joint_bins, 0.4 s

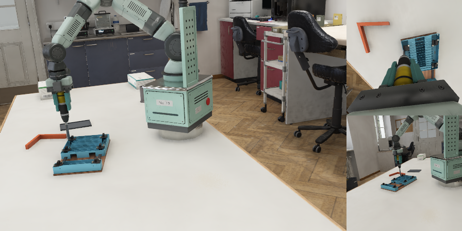R joints -24 46 29 99 -29 44 -55, 359 320 936, -2 0 -100, -85 -53 2, 34. Camera -783 1411 1347, 48 -83 -30, -87 -48 -6

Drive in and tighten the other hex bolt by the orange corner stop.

124 126 124 132 123 122 134 1
